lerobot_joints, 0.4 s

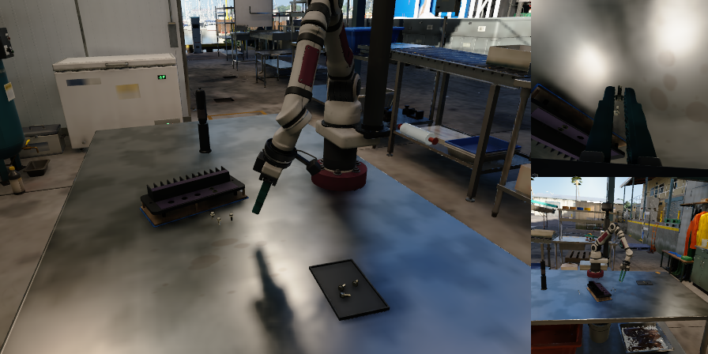R joints -48 37 110 -48 48 93, 320 212 68, 25 -29 -92, 51 85 -12, 11. Camera 518 965 480, -25 -88 -40, -96 29 -2
{"j1.pos": -47.5, "j2.pos": 37.1, "j3.pos": 109.9, "j4.pos": -47.8, "j5.pos": 47.8, "j6.pos": 93.4, "grip.pos": 14}

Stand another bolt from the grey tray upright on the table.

{"j1.pos": -45.7, "j2.pos": 41.7, "j3.pos": 115.3, "j4.pos": -75.8, "j5.pos": 50.6, "j6.pos": 125.8, "grip.pos": 10}
